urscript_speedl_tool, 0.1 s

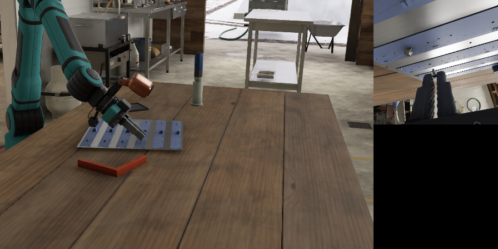R -122 467 1443, 76 64 -10, 13 0 99, 6. Base. Camera 502, 1 29 96, 100 -3 0

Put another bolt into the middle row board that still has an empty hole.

speedl(in_tool([0.013, -0.007, 0.008, 0.00, 0.00, 0.00]), a=5)
rq_move(255)
set_base([0.000, 0.000, 0.00])
